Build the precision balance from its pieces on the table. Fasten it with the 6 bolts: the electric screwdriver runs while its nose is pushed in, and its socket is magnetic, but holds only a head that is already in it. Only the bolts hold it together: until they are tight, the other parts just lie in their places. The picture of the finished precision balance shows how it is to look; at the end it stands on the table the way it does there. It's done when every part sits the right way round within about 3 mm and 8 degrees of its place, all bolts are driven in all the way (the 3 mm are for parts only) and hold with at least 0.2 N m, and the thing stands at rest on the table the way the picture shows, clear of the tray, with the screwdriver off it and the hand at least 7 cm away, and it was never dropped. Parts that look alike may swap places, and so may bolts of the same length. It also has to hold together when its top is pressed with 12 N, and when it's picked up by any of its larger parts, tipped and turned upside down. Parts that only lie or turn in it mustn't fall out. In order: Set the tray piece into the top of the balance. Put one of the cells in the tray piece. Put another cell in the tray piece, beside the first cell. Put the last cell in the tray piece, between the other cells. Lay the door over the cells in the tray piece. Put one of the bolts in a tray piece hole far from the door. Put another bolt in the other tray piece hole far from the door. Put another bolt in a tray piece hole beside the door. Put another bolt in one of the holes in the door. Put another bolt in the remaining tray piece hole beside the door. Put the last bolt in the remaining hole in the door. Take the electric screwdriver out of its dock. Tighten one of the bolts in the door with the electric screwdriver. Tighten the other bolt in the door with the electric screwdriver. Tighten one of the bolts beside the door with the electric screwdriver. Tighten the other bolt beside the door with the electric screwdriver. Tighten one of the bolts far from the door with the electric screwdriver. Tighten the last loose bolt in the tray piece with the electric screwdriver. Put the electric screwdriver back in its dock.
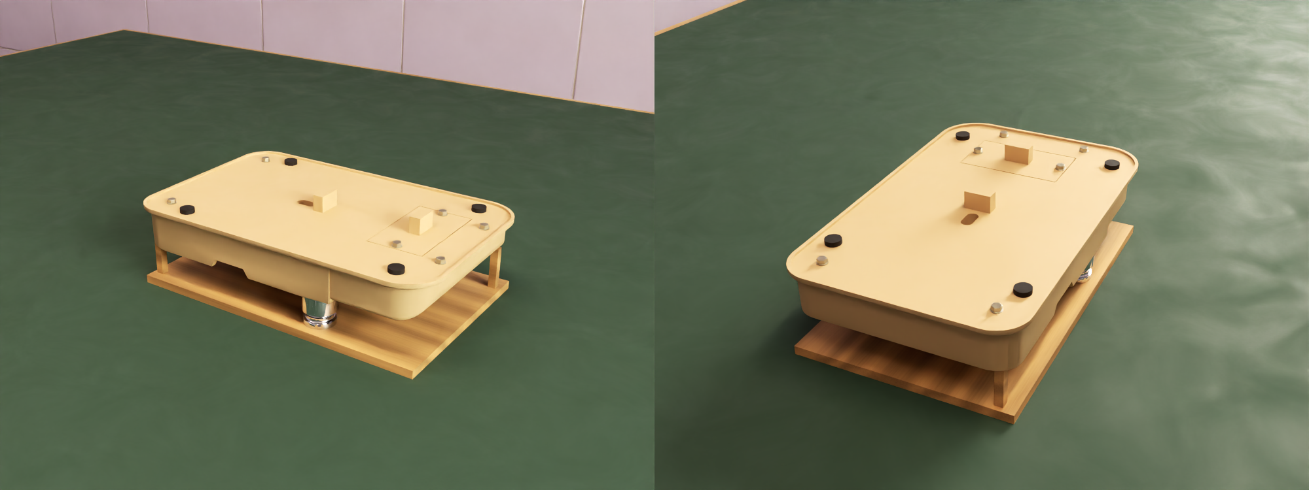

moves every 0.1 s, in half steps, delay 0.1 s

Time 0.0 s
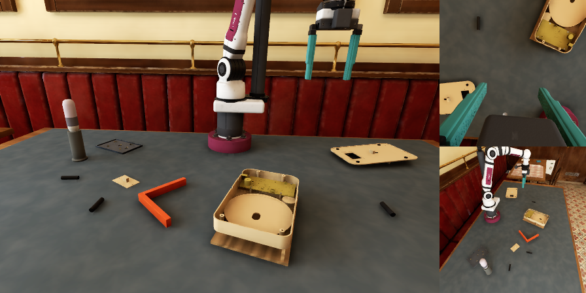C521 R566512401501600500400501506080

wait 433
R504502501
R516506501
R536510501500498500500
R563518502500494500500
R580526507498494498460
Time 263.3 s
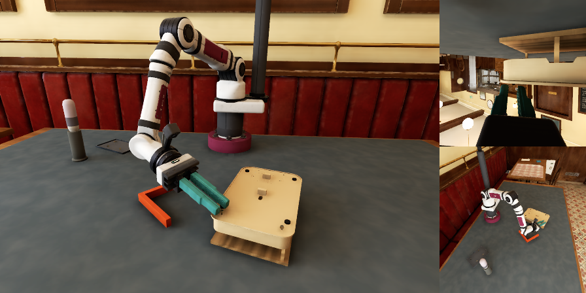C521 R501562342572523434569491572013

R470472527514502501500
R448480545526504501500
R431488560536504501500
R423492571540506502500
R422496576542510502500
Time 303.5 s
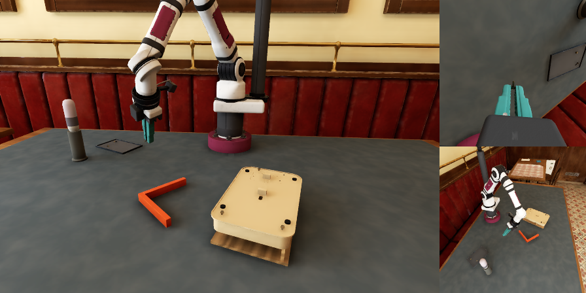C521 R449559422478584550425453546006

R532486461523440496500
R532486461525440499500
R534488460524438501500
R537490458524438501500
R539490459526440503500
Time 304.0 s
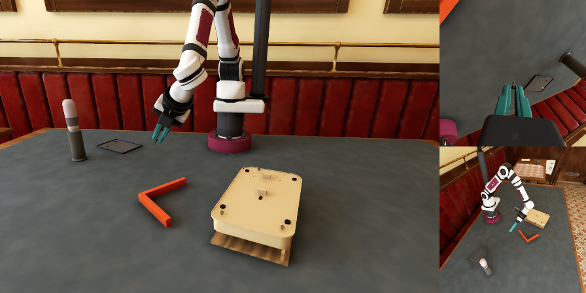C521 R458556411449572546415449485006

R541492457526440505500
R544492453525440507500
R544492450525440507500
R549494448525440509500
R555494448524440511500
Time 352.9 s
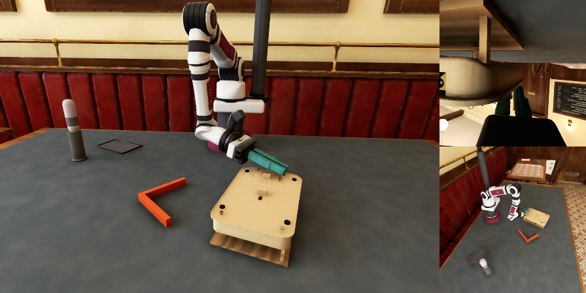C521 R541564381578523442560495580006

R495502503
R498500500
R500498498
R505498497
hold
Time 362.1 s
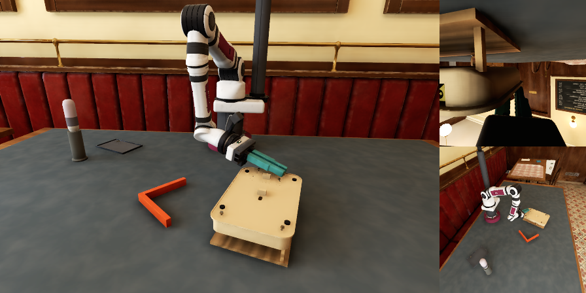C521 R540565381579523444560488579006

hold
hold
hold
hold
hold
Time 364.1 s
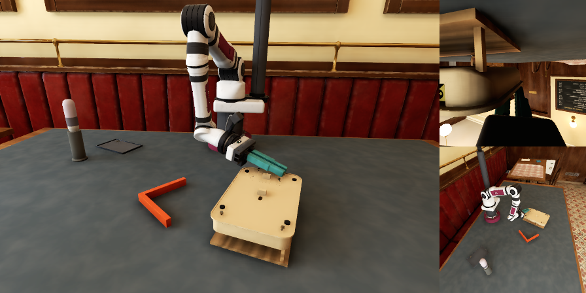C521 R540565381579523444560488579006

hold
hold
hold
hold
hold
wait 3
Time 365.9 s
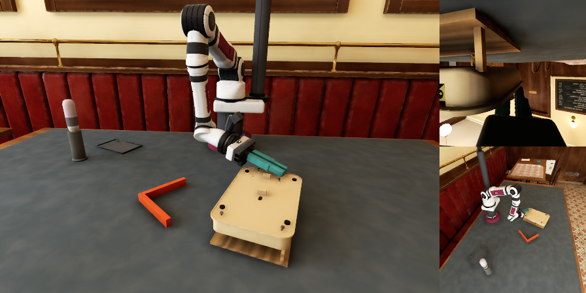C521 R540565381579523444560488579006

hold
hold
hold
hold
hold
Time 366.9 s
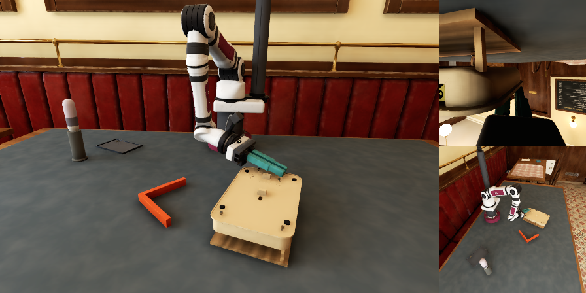C521 R540565381579523444560488579006

hold
hold
hold
hold
hold
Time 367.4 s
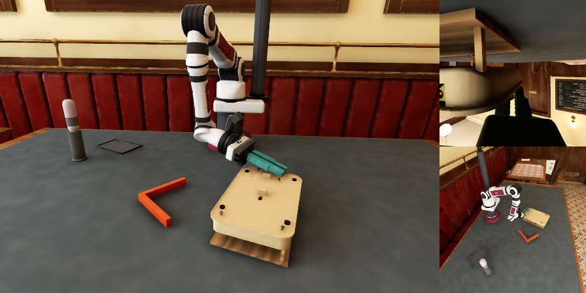C521 R540565381579523444560488579006

hold
hold
hold
hold
hold
hold
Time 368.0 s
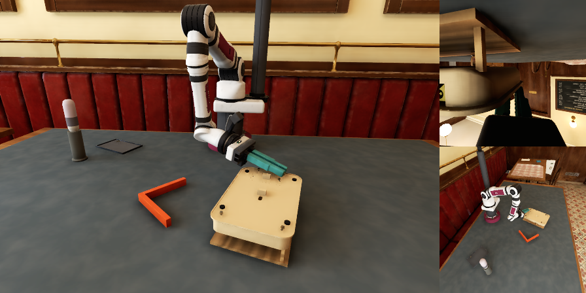C521 R540565381579523444560488579006

hold
hold
hold
hold
hold
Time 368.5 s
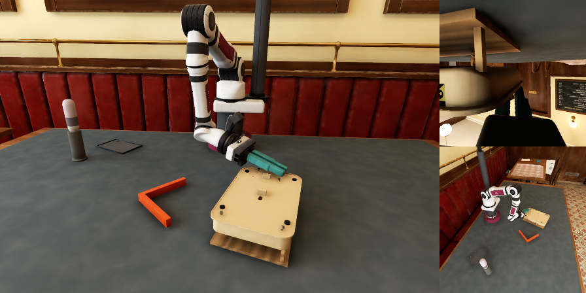C521 R540565381579523444560488579006

hold
hold
hold
hold
hold
hold
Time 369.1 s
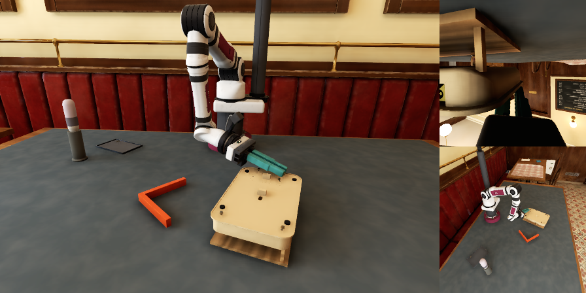C521 R540565381579523444560488579006

hold
hold
hold
hold
hold
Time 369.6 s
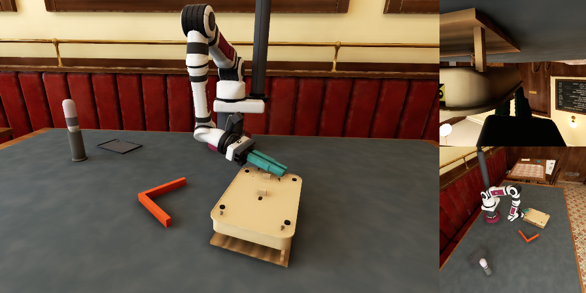C521 R540565381579523444560488579006

hold
hold
hold
hold
hold
hold
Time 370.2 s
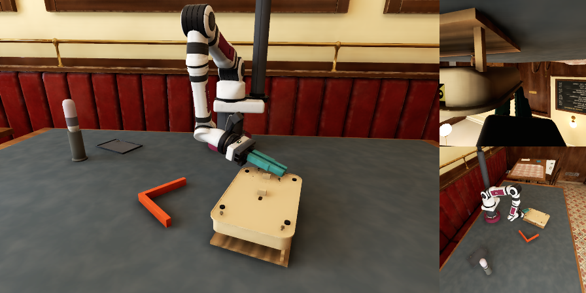C521 R540565381579523444560488579006

hold
hold
hold
hold
hold
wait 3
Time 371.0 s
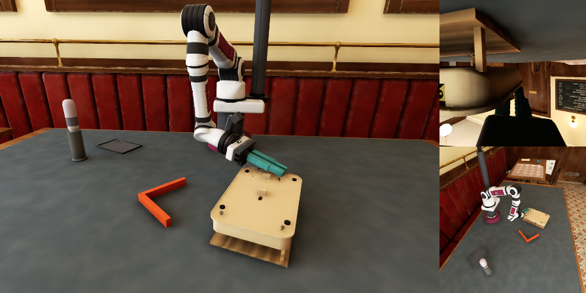C521 R540565381579523444560488579006

R500500500500500500515
R500500500500500500507
hold
hold
hold
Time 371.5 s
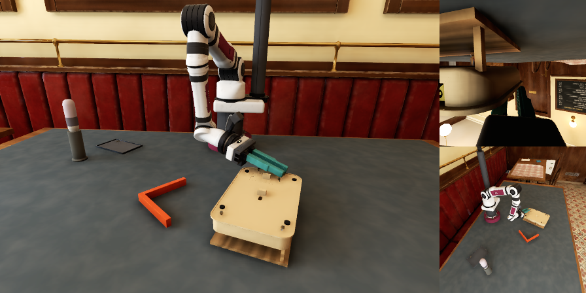C521 R540565381579523444560488579013

hold
R498496500
R496484501
R489470506497498504500
R478460508491490506500
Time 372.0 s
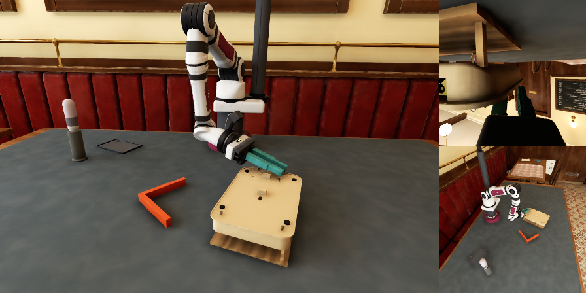C521 R540563382579523444560488579013

R455462510481482513500
R426472512471472523500
R406482520469468533500
R399490529473470535500
R397494535477472536500
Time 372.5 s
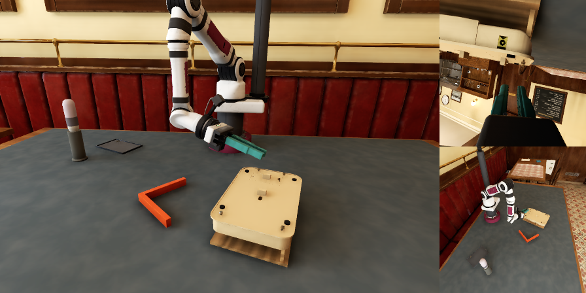C521 R522555386585529456541517590013

R397498539481474537500
R398502541484478538500
R397506545489480537500
R395510547491480535500
R390516550493482535500
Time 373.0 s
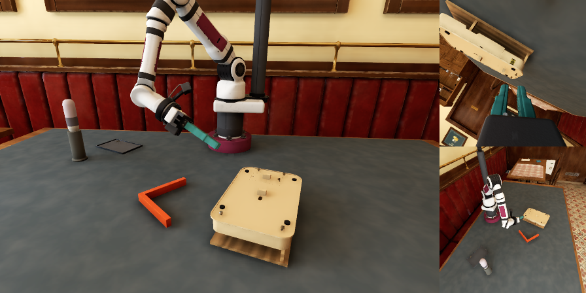C521 R494555398580551467512540591013

R390518552495484534500
R394518553500484533500
R398518555502484533500
R401514560502486533500
R402510562502488531500
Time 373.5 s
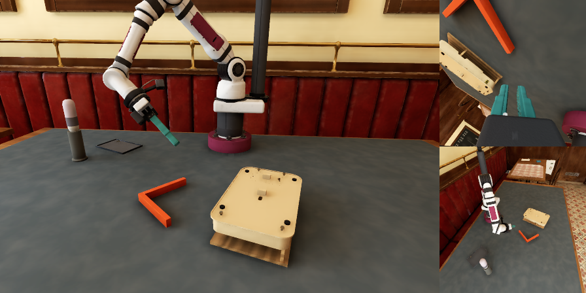C521 R466559412565572476487542590013

R400508564504488531500
R401510566506488530500
R405512569508488530500
R406514575508488530500
R407514580509488528500
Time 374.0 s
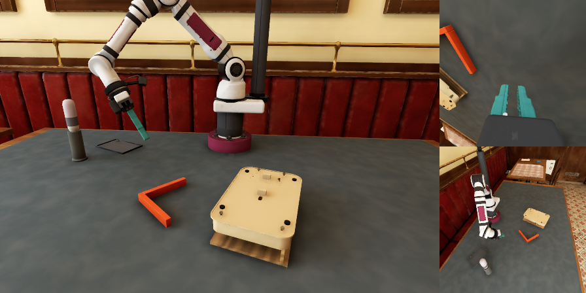C521 R440561431545588484467533589013

R411514582511490527500
R415516581513490527500
R417516582513490527500
R419514582513490527500
R422514585515492525500
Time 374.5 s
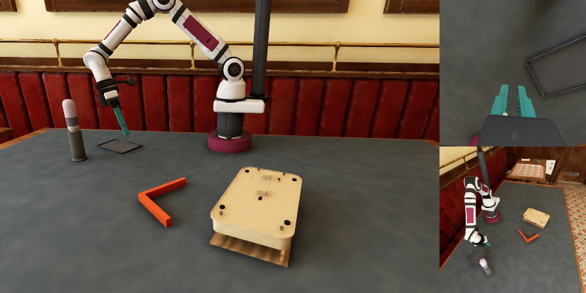C521 R416565453524597496453515587013

R424516589516492523500
R430522586516492523500
R443528574514492521500
R459530555511494514500
R477532532508498510500
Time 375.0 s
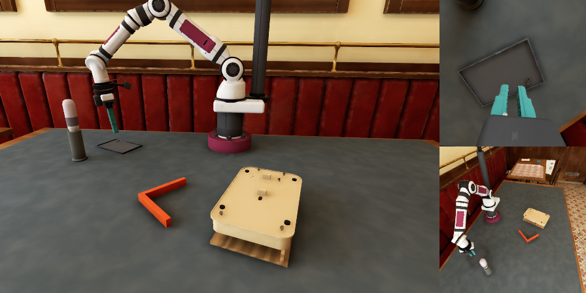C521 R399571474506599509446496584013

R491526515
hold
hold
hold
hold
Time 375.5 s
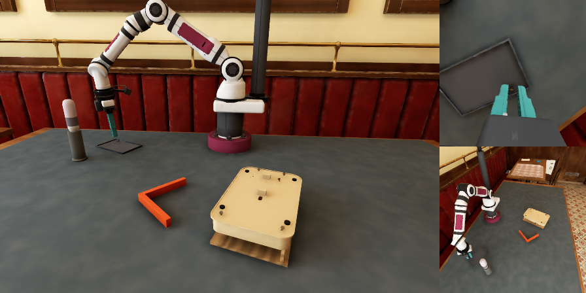C521 R397575477503599512446492584013

hold
hold
hold
hold
hold
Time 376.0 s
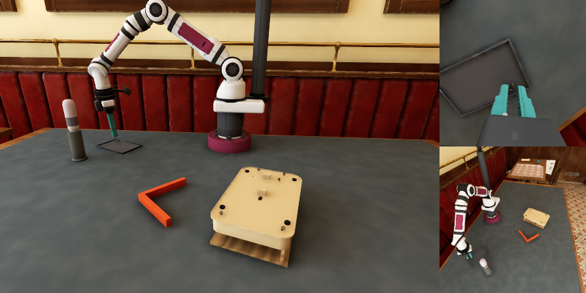C521 R397575477503599512446491584013

hold
hold
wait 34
R504504503500502502500
R509510506499506506500
R515518507500512512500
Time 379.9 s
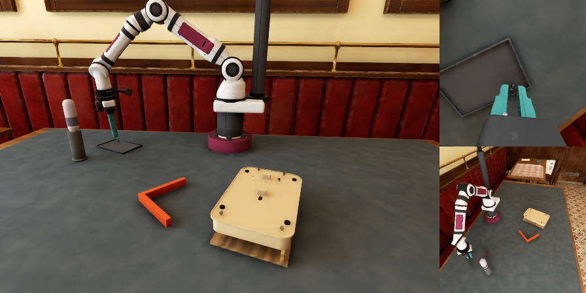C521 R398576478501599511448491585013

R520524510499514514500
R517524507498510510500
R507520503
R504514503500502500500
hold
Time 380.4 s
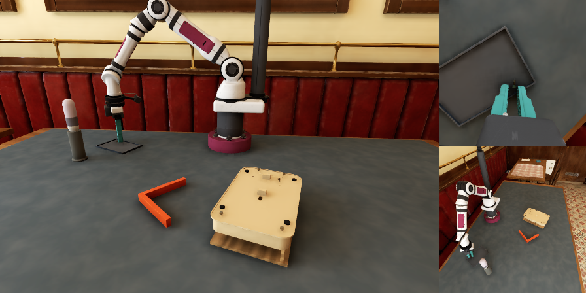C521 R401581479494599511456488589013

R500502500
R500502500500500500487
hold
hold
hold
hold
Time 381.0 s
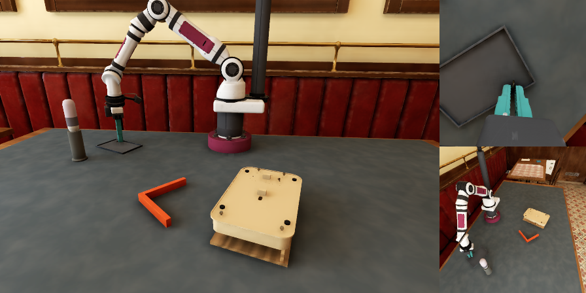C521 R401581479494599511456488589006

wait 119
R500494500
R500480500
R504464491499502496500
R513454476497504493500
R530454451494506489500
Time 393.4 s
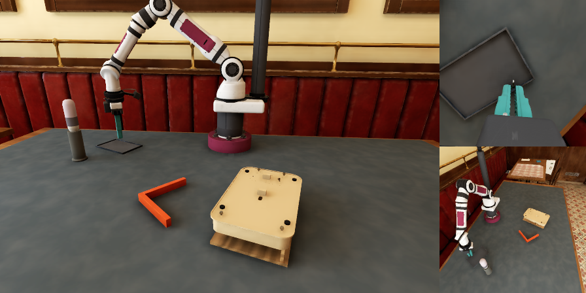C521 R402574477496599510457489590006

R547462426491508482500
R560472412489510475500
R567478409489510473500
R571478410489510473500
R574478415489512473500
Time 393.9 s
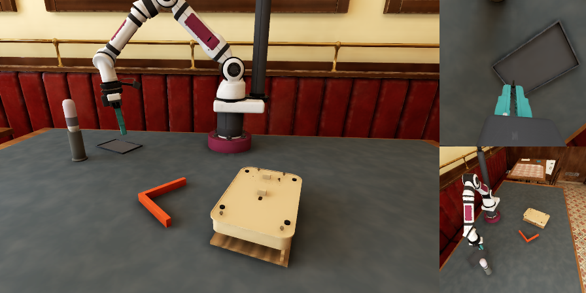C521 R418566455516599502465504593006

R575482417491512472500
R575484419493510472500
R578480422494510470500
R582474422494510470500
R587476421496510471500
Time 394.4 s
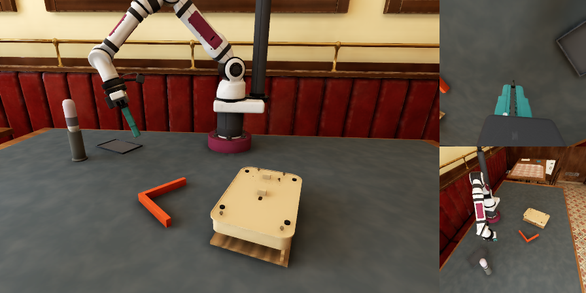C521 R438560433539592494476516596006

R589480422498510469500
R592482424498510469500
R594484427498510467500
R593486429500510467500
R593488431500510467500
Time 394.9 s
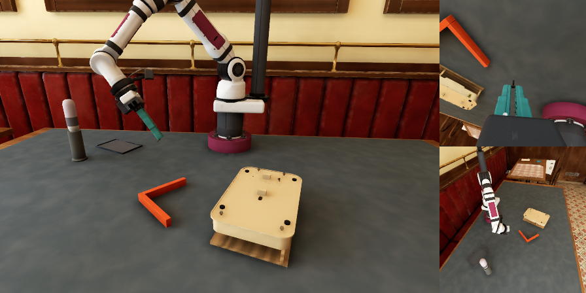C521 R463555413561578490490520597006

R597488433502510468500
R600484436505510466500
R601486440505510464500
R601492442507510465500
R601494444509510465500
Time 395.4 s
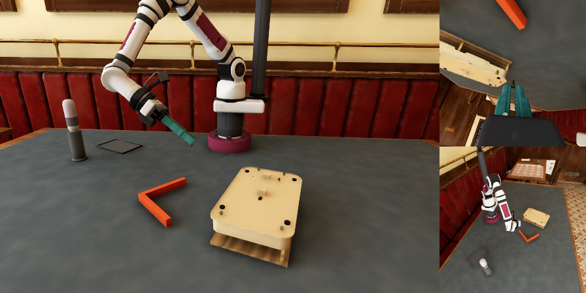C521 R489552396581557488503516599006

R600496446509510463500
R602498449511508463500
R601500452513508464500
R589514460512508468500
R571534469512508472500
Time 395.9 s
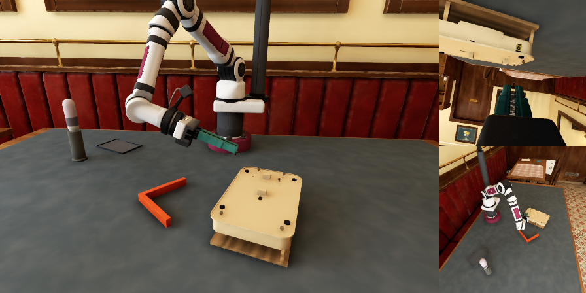C521 R516553383594531488512502599006

R545540480508506481500
R520536490
R507524497
hold
hold
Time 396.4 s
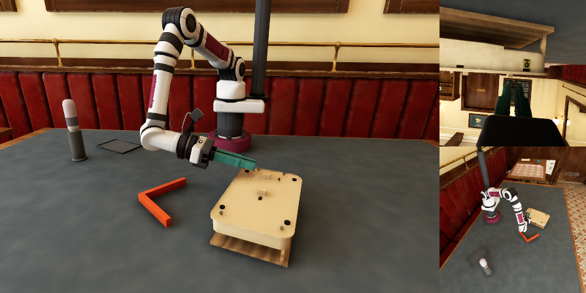C521 R522560380596523486515498599006

hold
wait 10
R498504500502500498500
R498508500504500499500
R498512498504500499500
R498512498504500501500
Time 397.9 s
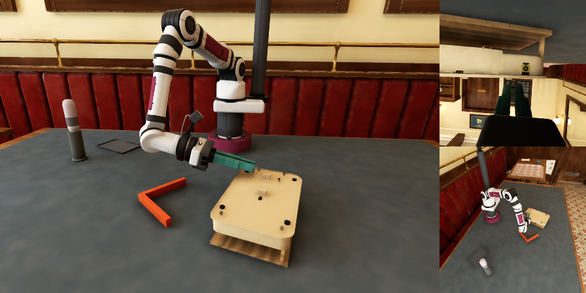C521 R521562380597523487515495599006

R498510498504500501500
R500508500
R502506500
hold
R502502500
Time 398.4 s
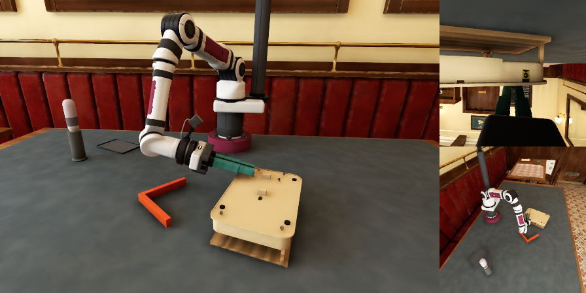C521 R521564380597523487515493599006

hold
R500502502
R498502500
R498500500
R502500498
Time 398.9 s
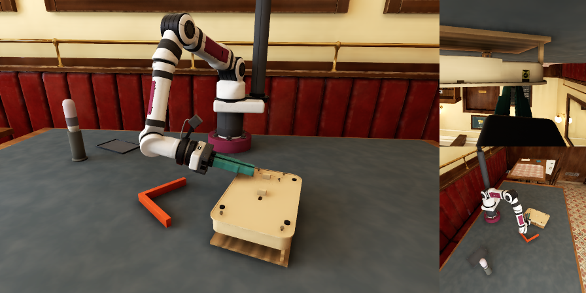C521 R521564380597523487514493599006

R504500501
R501498504
R497498504
R496500501
R496502497
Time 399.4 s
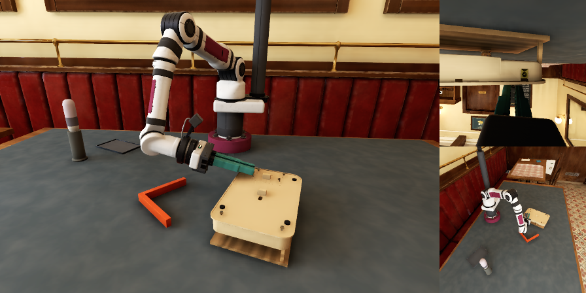C521 R521563380596523487515494599006

R501500496
R504498499
hold
R500502500
R496502499
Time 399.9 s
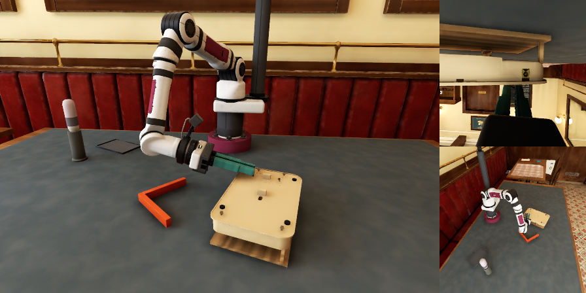C521 R521564380596523487515494599006

R496502499
R500504498
R502504498
R504506501
hold
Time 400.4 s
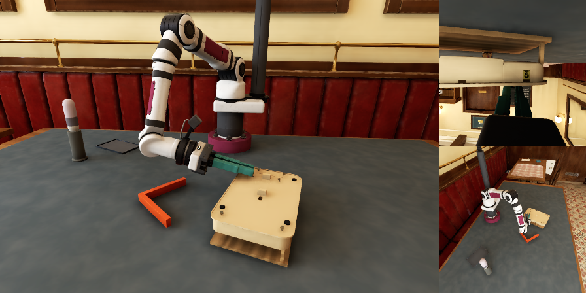C521 R521564380597522487515494599006

R502506500
hold
hold
hold
hold
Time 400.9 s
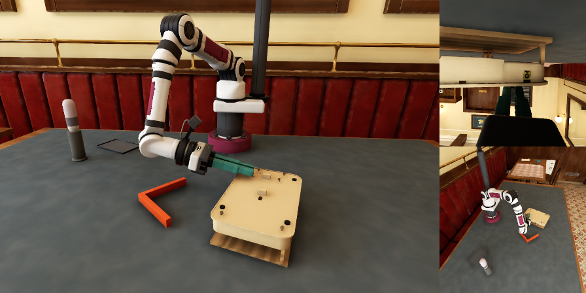C521 R521564379597522487515494599006

hold
hold
R502502502
R504494503
R504486503
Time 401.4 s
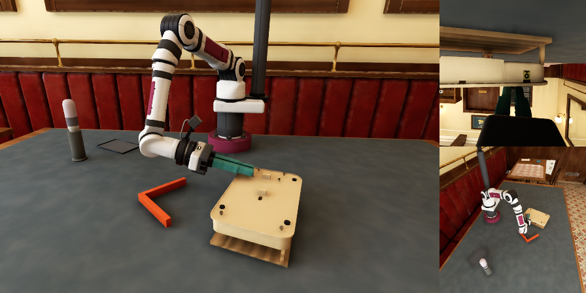C521 R521563380596523487515494599006

R502480502
R502482502
hold
hold
hold
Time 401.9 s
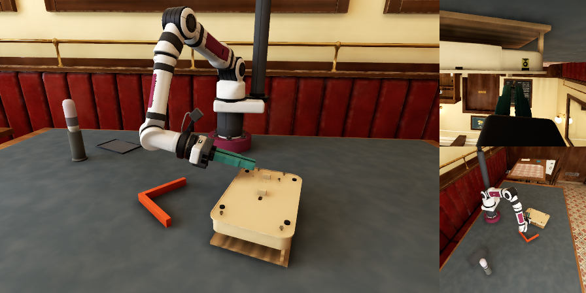C521 R522560380596523487515494599006

hold
hold
hold
hold
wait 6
R500504500494500501500
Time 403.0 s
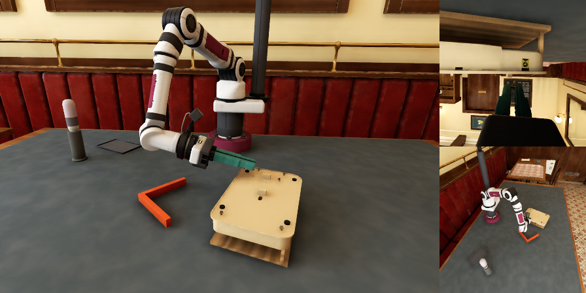C521 R522560380596523487515494599006

R498512500485500501500
R498516500481500502500
R500514500481500504500
R500510500487500504500
R500506500
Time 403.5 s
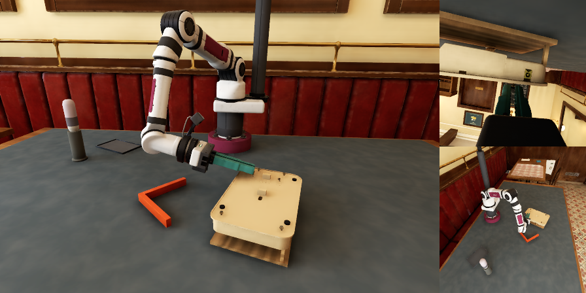C521 R521563380596523484515508599006

R502504500
R504504501
R500504502
R494502501
R496500499
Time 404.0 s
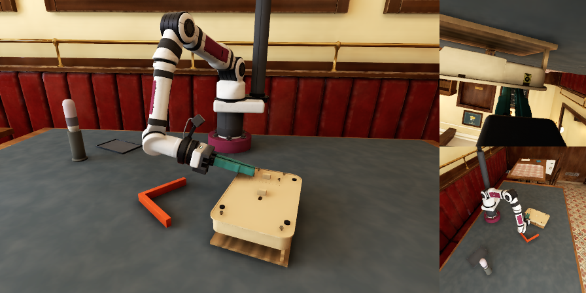C521 R521564380596523484515508599006

R500500498500500500500
R504500499
R506500501
hold
R500498502
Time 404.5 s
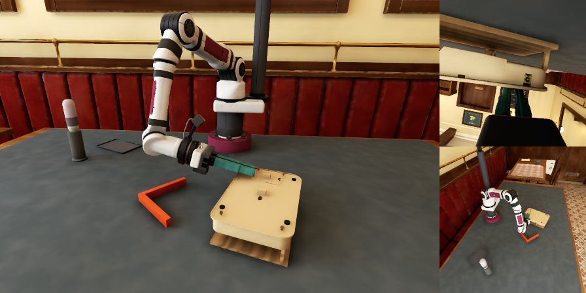C521 R522564380596523484515509599006

R496498501
R496500497
R500500498
R504500501
R502500502
